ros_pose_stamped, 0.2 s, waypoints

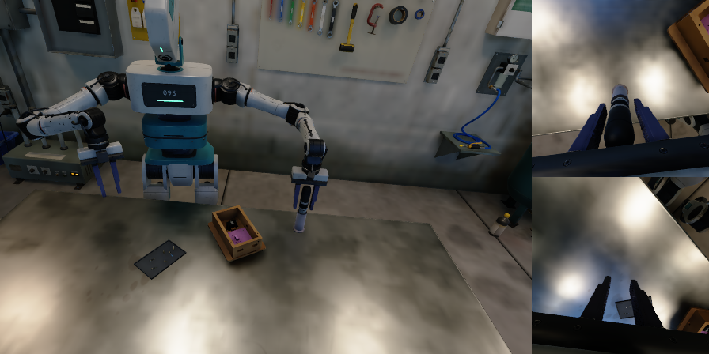R 434 -186 178, 19 9 -98, -42 91 0, 37. L 471 517 124, 0 0 -100, -16 -99 0, 53. Base. Camera 1337 179 855, -81 17 -56, 14 99 9
right_pose: {position: {x: 0.4341, y: -0.1864, z: 0.1781}, orientation: {x: -0.214, y: 0.971, z: 0.025, w: 0.101}}
right_gripper: {position: 0.0371}
left_pose: {position: {x: 0.4708, y: 0.5174, z: 0.1245}, orientation: {x: -0.997, y: 0.080, z: 0.001, w: 0.002}}
left_gripper: {position: 0.0533}
base: {forward: 0.0000, left: 0.0000, turn_left: 0.000}

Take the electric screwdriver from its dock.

right_pose: {position: {x: 0.4341, y: -0.1863, z: 0.1782}, orientation: {x: -0.214, y: 0.971, z: 0.025, w: 0.101}}
left_gripper: {position: 0.0184}
